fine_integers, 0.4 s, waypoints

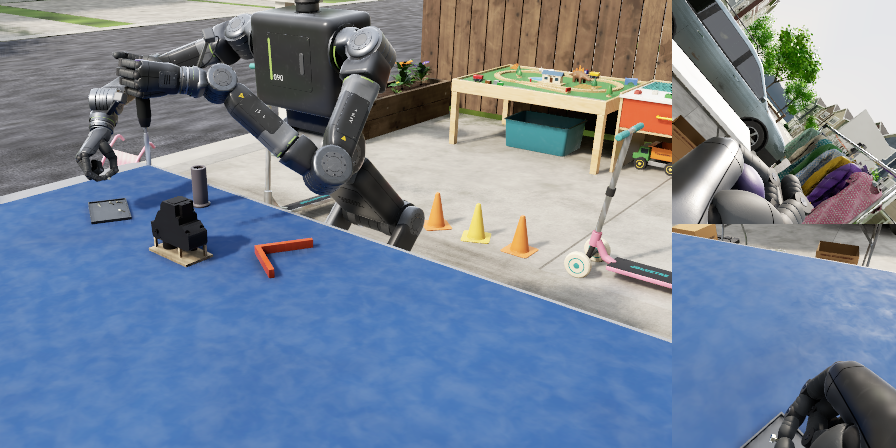R 509 -218 849, -8 52 -85, 100 2 -8, 0, tips 18 40 106, 19 53 108, 7 44 69, -10 41 61, -22 40 56. L 558 -45 1162, 39 -91 11, -91 -40 -12, 0, tips 36 -63 103, 20 -36 70, 6 -34 69, -9 -31 65, -22 -31 60. Base. Camera 1397 1328 1423, -69 -62 -38, -66 75 0
50851,-21821,84913,-18911,-18799,-4456,0,1760,4015,10563,1893,5306,10786,673,4384,6897,-956,4093,6148,-2161,3993,5561,55840,-4520,116194,13635,-10265,16611,0,3574,-6347,10282,1976,-3592,6955,561,-3445,6918,-928,-3071,6459,-2178,-3133,5995,0,0,0

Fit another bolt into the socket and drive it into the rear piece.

49913,-18689,87586,-14476,-16867,-6188,0,1831,4153,10554,1896,5189,10670,669,4393,6919,-956,4093,6158,-2127,3975,5486,52541,-11267,118178,13220,-10696,15993,0,3479,-6560,10225,2144,-4576,5484,461,-4446,6119,-1020,-4172,5459,-2186,-3948,4720,-3,8,-2
